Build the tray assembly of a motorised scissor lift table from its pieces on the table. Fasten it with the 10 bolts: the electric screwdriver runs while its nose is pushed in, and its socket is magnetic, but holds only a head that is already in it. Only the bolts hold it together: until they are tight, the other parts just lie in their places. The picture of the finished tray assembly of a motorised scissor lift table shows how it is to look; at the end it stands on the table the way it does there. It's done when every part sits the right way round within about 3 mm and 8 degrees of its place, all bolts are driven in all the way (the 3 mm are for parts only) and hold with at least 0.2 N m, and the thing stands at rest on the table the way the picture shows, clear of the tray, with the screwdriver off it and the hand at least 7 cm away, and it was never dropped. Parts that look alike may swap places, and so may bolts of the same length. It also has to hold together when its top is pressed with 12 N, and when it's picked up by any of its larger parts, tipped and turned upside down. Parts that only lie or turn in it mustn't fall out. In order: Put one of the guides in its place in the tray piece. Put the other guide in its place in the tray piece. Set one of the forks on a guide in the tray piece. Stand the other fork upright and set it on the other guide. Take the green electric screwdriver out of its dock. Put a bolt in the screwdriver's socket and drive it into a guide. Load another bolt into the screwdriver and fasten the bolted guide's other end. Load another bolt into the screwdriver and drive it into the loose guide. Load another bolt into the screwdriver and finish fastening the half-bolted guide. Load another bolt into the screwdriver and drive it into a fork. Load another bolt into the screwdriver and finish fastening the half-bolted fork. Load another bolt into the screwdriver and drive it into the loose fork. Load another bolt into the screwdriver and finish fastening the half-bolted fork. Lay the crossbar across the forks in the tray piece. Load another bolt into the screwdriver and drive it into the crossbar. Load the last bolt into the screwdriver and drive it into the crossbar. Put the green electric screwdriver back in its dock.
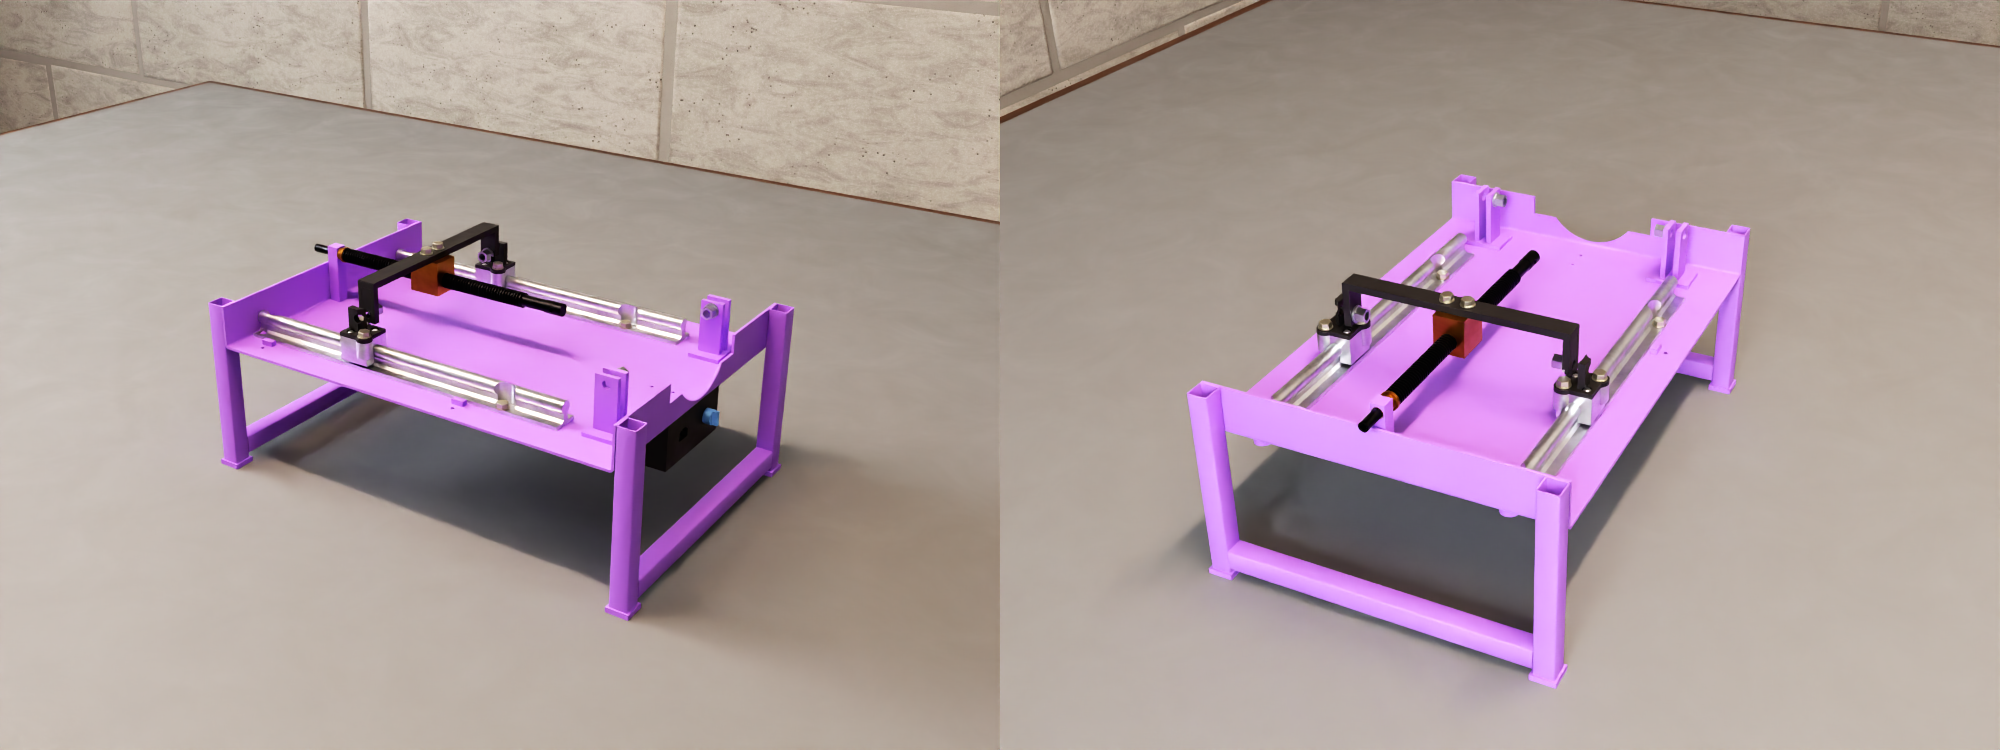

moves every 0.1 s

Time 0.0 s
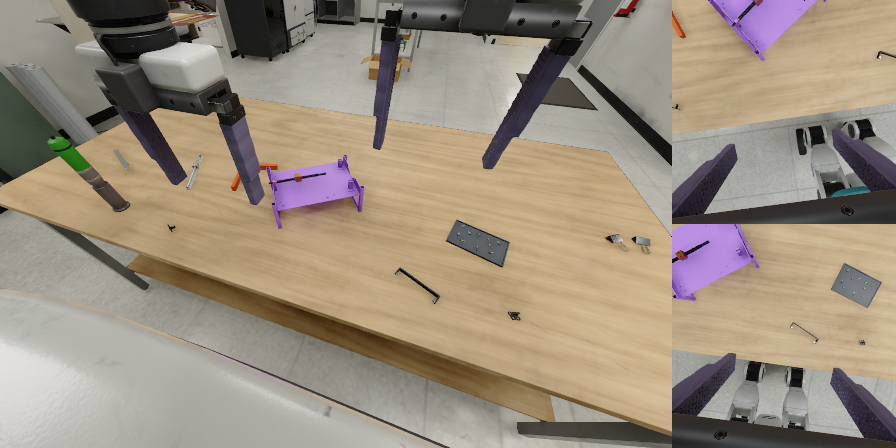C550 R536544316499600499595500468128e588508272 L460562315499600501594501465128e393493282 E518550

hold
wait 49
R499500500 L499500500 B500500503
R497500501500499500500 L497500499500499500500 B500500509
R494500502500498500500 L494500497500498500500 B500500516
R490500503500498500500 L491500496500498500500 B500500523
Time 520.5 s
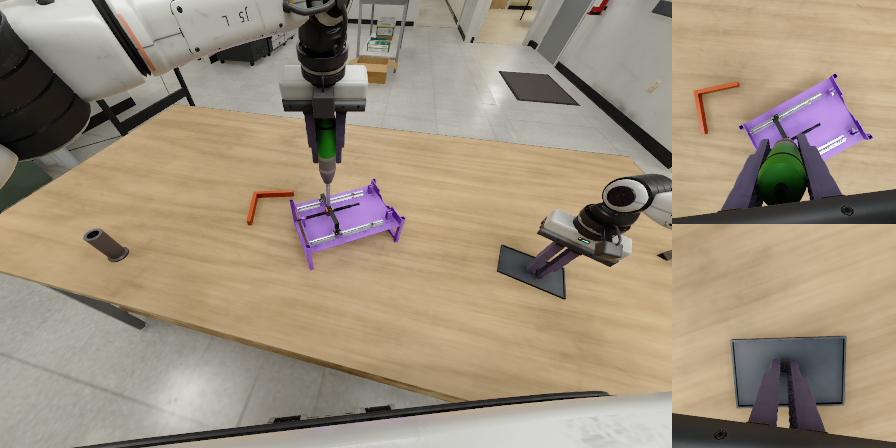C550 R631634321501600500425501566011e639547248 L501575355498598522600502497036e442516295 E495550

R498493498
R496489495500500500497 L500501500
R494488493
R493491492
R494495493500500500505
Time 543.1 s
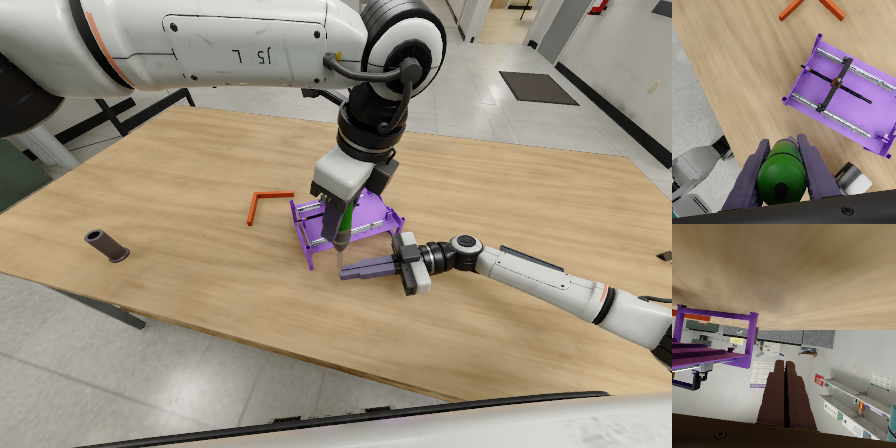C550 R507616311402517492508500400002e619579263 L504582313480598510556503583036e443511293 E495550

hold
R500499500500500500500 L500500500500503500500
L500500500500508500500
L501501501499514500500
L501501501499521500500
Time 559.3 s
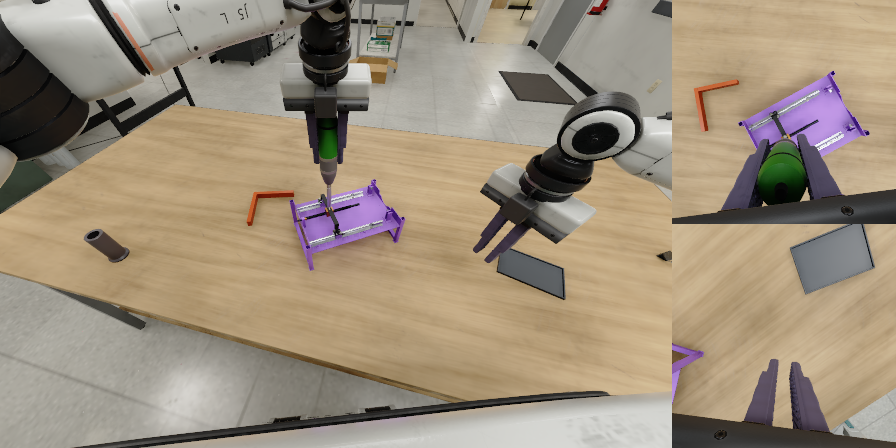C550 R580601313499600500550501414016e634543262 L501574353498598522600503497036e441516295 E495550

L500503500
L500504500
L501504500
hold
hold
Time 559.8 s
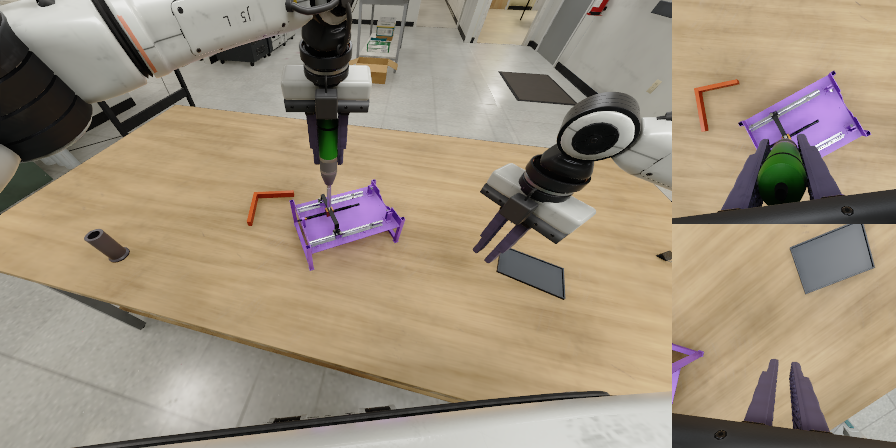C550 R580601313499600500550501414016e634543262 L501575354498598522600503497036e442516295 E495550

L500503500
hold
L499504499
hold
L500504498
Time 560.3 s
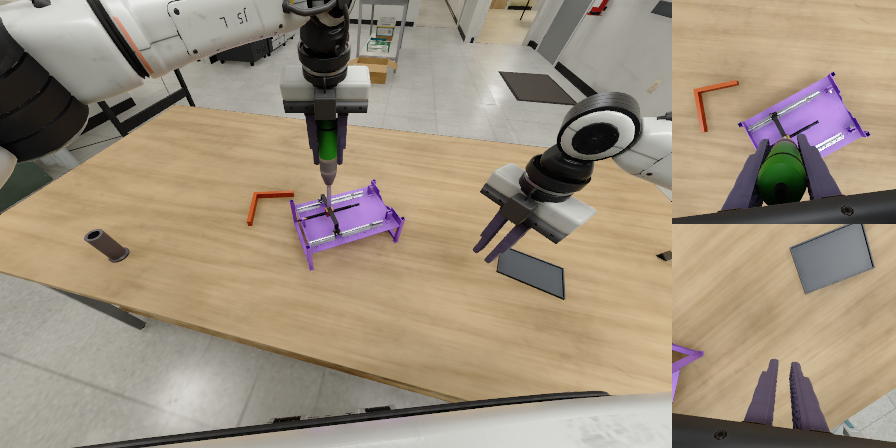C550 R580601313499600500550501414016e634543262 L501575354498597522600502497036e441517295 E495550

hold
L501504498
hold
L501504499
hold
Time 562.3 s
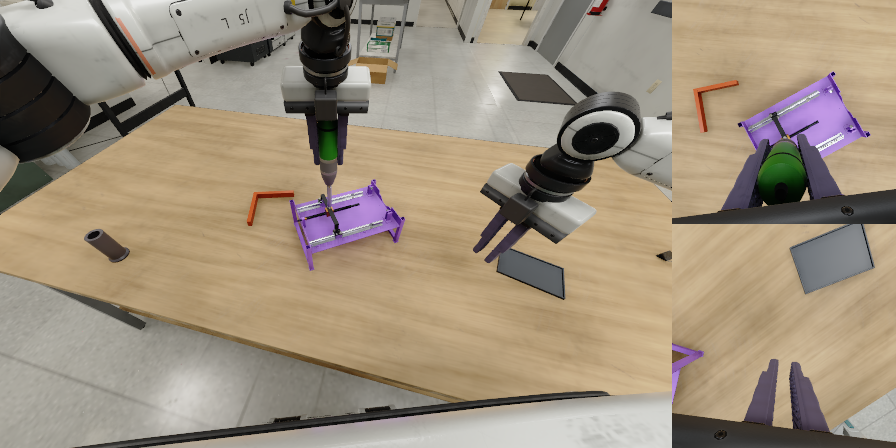C550 R580601313499600500550501414016e634543262 L501575354498597522600502497036e441517295 E495550

hold
hold
hold
hold
hold
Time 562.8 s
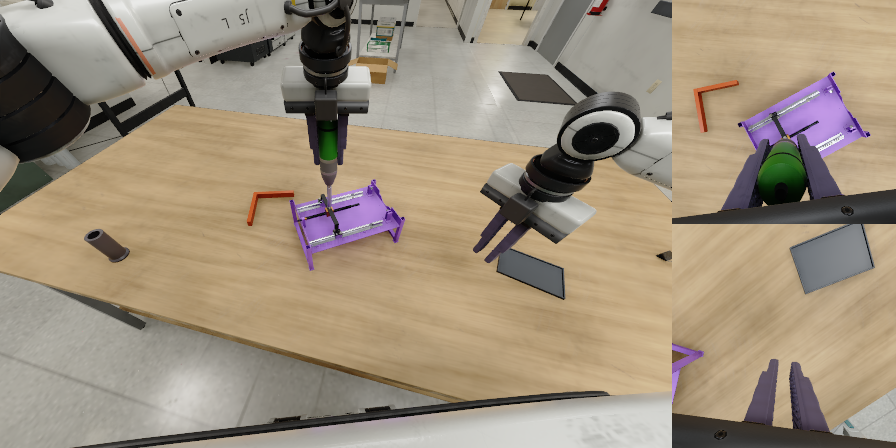C550 R580601313499600500550501414016e634543262 L501575354498597522600503497036e441517295 E495550

hold
hold
hold
hold
hold
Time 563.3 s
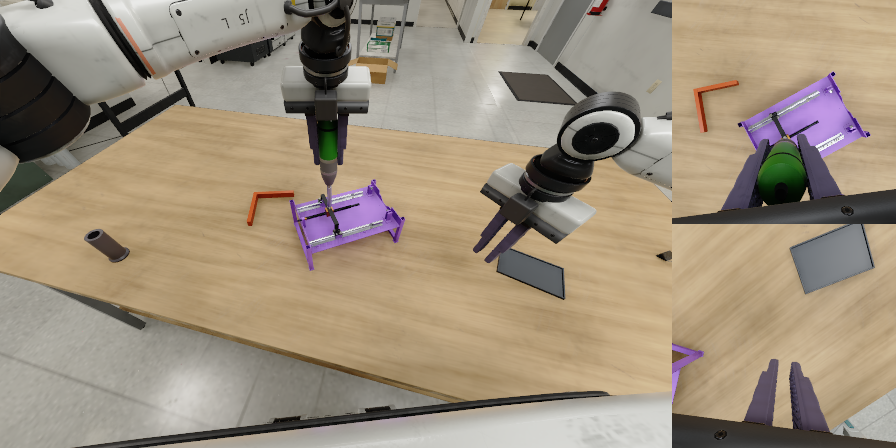C550 R580601313499600500550501414016e634543262 L501575354498597522600502497036e441517295 E495550

hold
hold
hold
hold
hold
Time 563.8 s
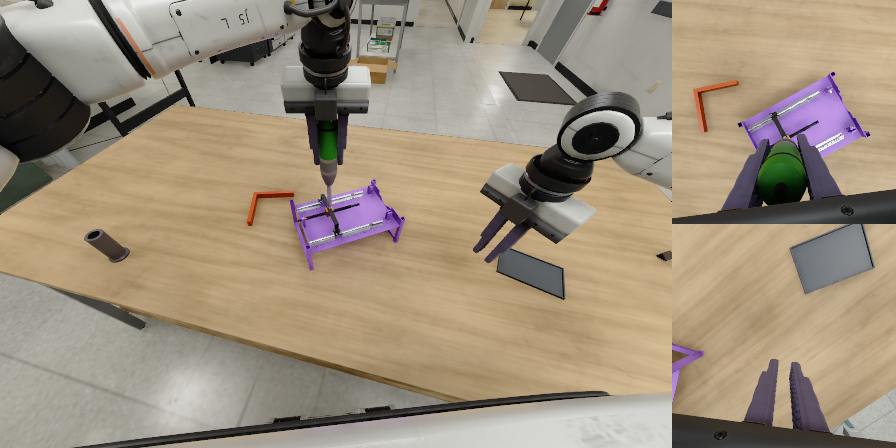C550 R580601313499600500550501414016e634543262 L501575354498597522600502497036e441517295 E495550

hold
hold
hold
hold
hold
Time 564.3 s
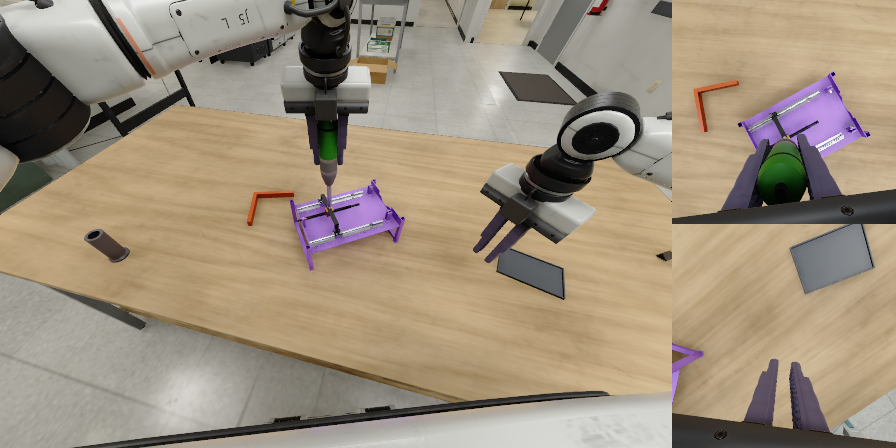C550 R580601313499600500550501414016e634543262 L501575354498597522600503497036e441517295 E495550

hold
hold
hold
hold
hold
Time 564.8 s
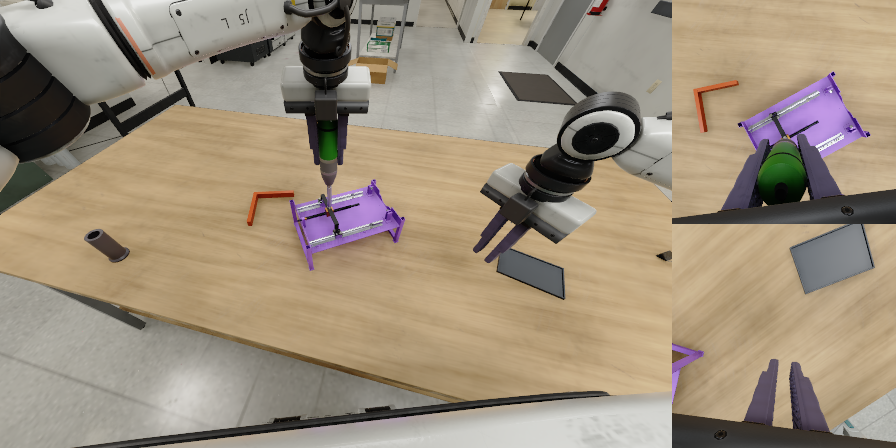C550 R580601313499600500550501414016e634543262 L501575354498597522600503497036e441517295 E495550

hold
hold
hold
hold
hold
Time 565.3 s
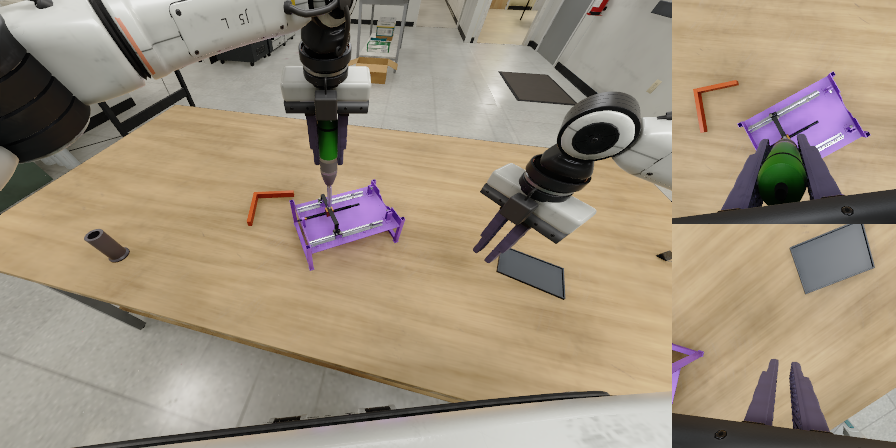C550 R580601313499600500550501414016e634543262 L501575354498597522600502497036e441517295 E495550

hold
hold
hold
hold
hold
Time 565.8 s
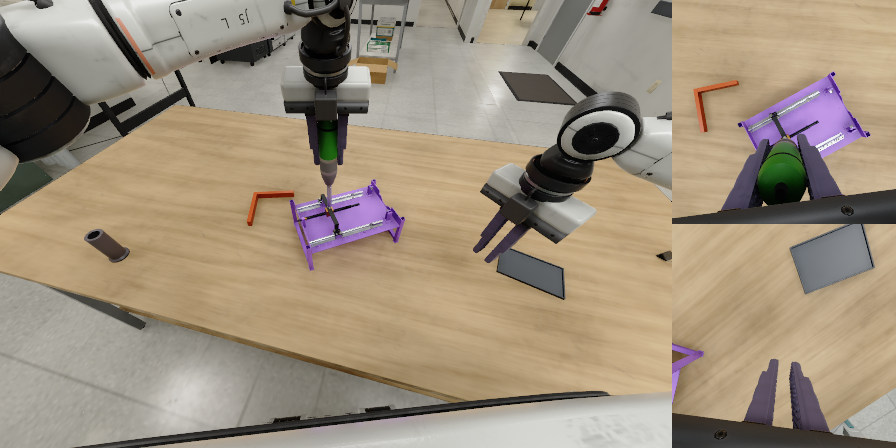C550 R580601313499600500550501414016e634543262 L501575354498597522600503497036e441517295 E495550

hold
hold
hold
hold
hold
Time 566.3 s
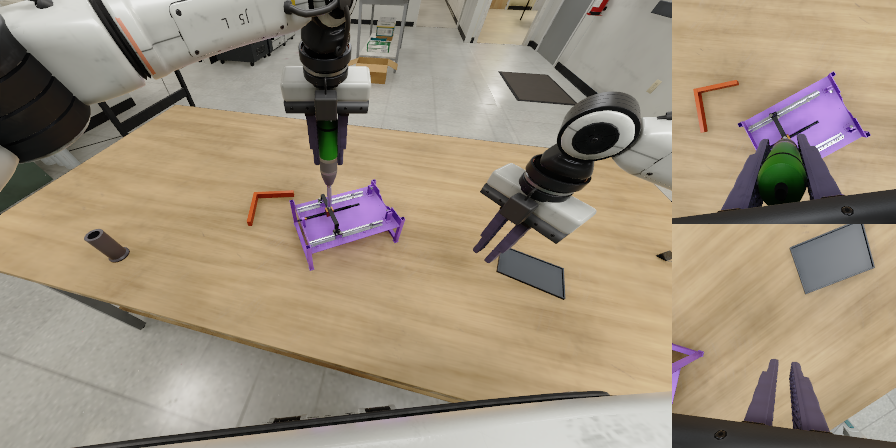C550 R580601313499600500550501414016e634543262 L501575354498597522600502497036e441517295 E495550

hold
hold
hold
hold
hold
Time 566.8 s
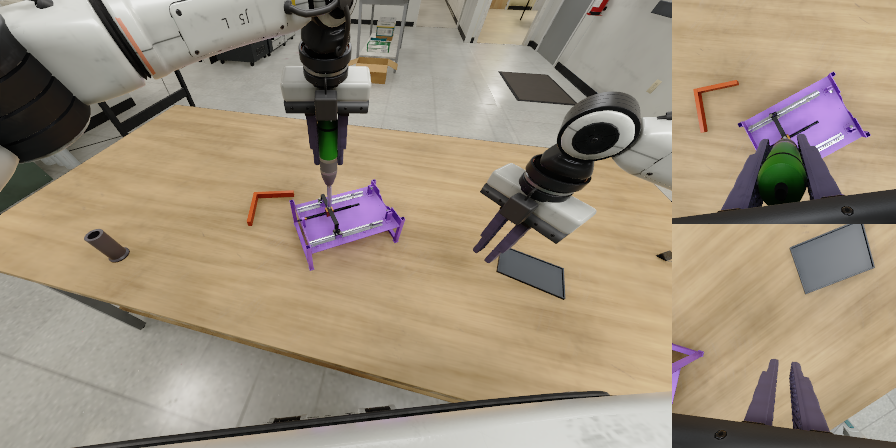C550 R580601313499600500550501414016e634543262 L501575354498597523600503497036e441517295 E495550

hold
hold
hold
hold
hold
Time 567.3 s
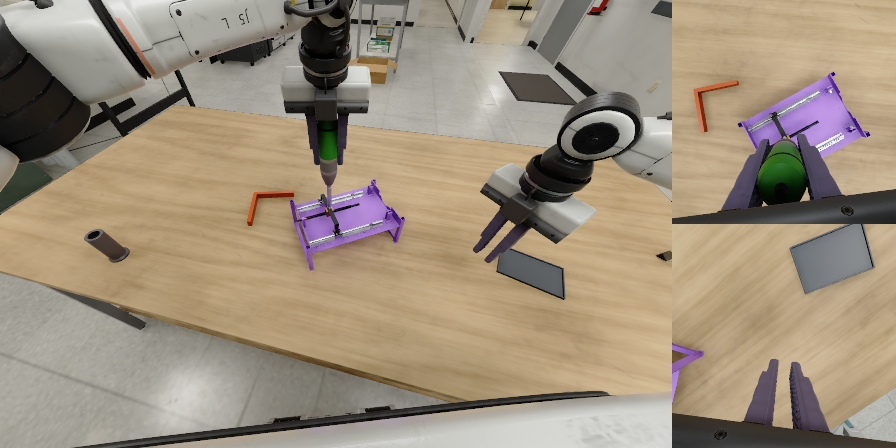C550 R580601313499600500550501414016e634543262 L501575354498597522600503497036e441517295 E495550

hold
hold
hold
hold
hold
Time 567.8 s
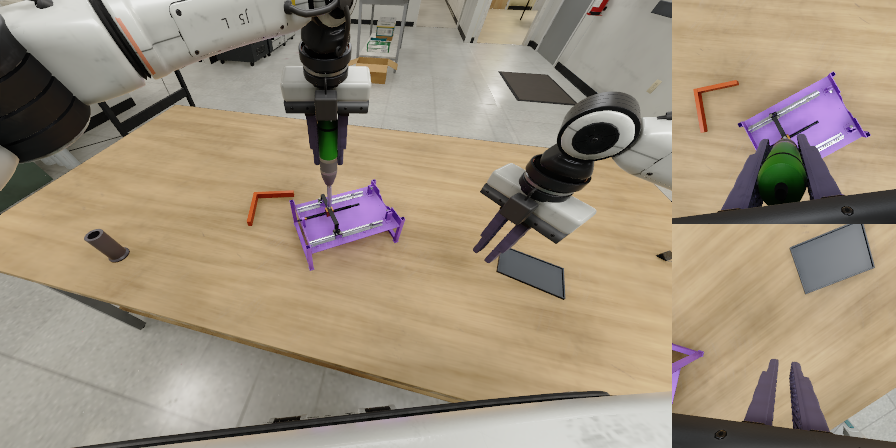C550 R580601313499600500550501414016e634543262 L501575354498597522600503497036e441517295 E495550

hold
hold
hold
hold
hold
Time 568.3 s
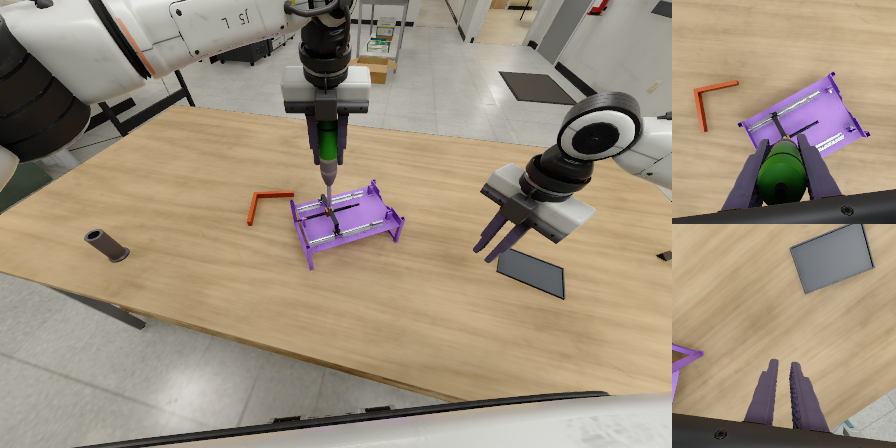C550 R580601313499600500550501414016e634543262 L501575354498597522600503497036e441517295 E495550

hold
hold
hold
hold
hold
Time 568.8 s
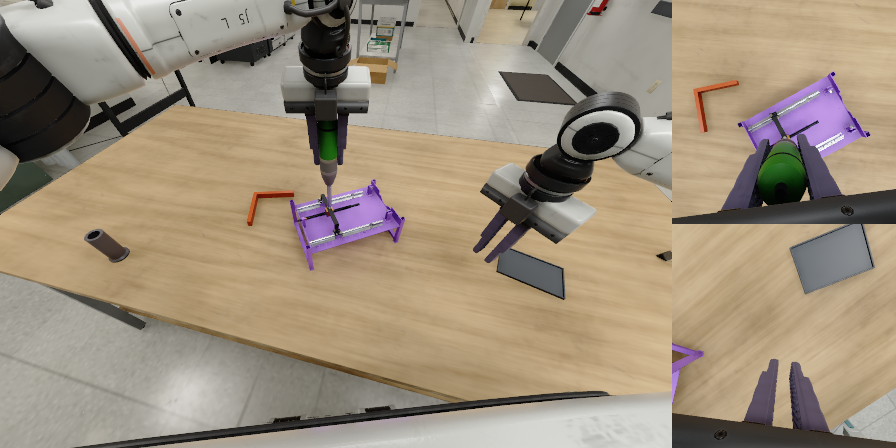C550 R580601313499600500550501414016e634543262 L501575354498597522600502497036e441517295 E495550

L500502499
L500500499
L500499499
L500498499
L500497499
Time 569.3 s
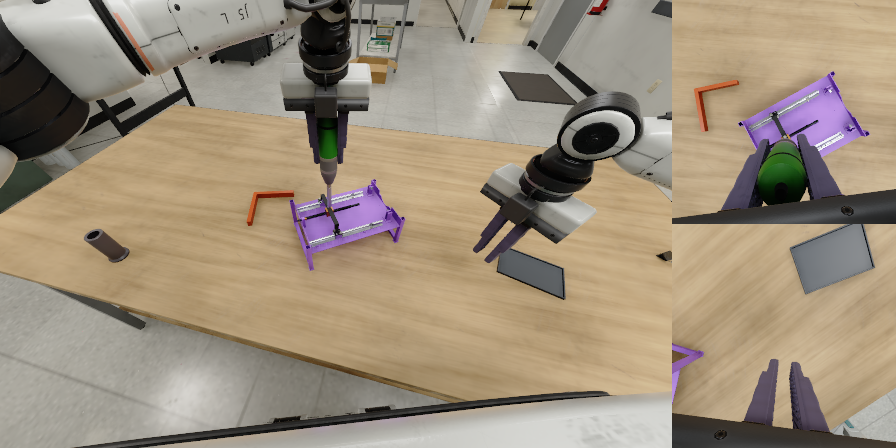C550 R580601313499600500550501414016e634543262 L501574353498598522600503497036e442516295 E495550

L500497499
hold
hold
hold
L500498500
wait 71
L500499499
hold
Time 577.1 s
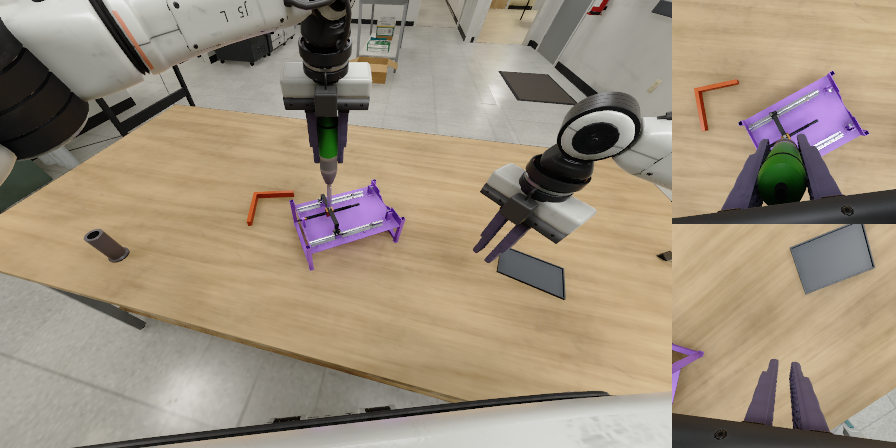C550 R580601313499600500550500414016e634543262 L501574353498598522600503497036e442516294 E495550

L500500500
L500501500
L500502500
L500501500
L500500499
